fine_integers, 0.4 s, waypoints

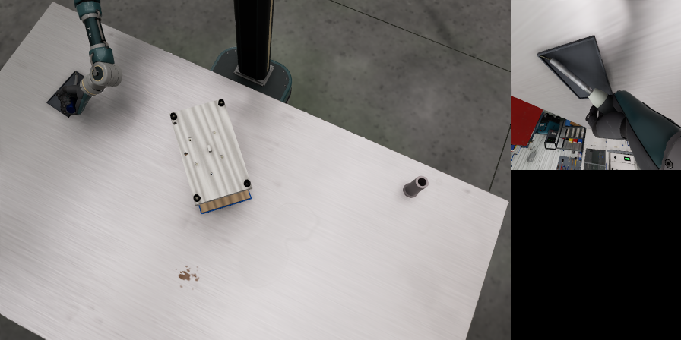R 597 -378 75, 51 -86 6, 29 11 -95, 0, tips 35 65 102, 20 39 66, 5 37 66, -9 33 62, -22 33 58. Base. Camera 885 477 1310, -28 -13 -95, -44 90 1
59734,-37756,7534,-2086,18094,-17645,0,3485,6467,10191,2012,3896,6586,547,3734,6612,-940,3338,6167,-2244,3307,5782,0,0,0

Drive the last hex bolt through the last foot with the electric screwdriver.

59630,-37870,7393,-1954,18057,-17602,0,3451,6541,10140,2108,4500,5788,509,4545,6119,-1063,4151,5573,-2116,3912,4890,0,2,2
